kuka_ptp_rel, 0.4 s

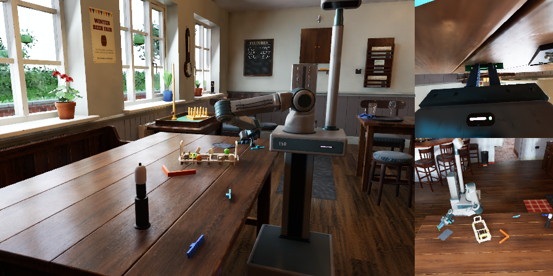R joints 69 96 -62 128 -10 -53 95, -304 -365 15, -67 -44 -60, 55 -84 0, 17. Torso joints 539. Base. Camera 1695 92 444, -92 -33 -19, -34 94 0

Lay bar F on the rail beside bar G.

PTP_REL {A1 -5.09, A2 -13.67, A3 -1.75, A4 2.93, A5 -11.92, A6 15.04, A7 5.93}
GRIP(13.8)
SET_torso({t1 1.3})
